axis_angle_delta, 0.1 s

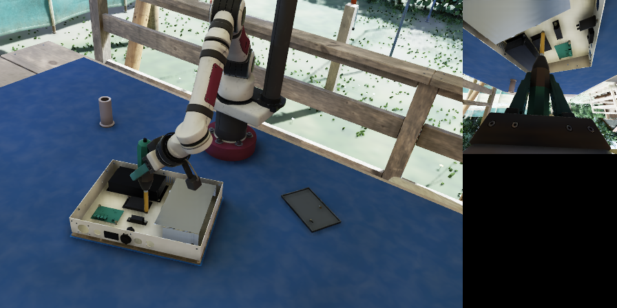R 400 2 140, -9 -65 -75, 99 -15 1, 34. Camera 969 546 768, -71 -39 -58, -54 84 9

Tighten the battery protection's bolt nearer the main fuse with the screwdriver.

position: 0.0 -0.1 -0.3; rotation: -0.66 0.49 -0.56 0.2; gripper: 0.0
